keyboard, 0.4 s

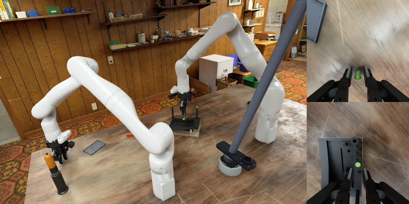R 143 608 1064, -1 100 -4, 33 5 94, 23. L -562 680 778, 0 100 0, -16 0 -99, 28. Camera 708, -4 44 90, 100 9 0

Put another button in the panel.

L> x28
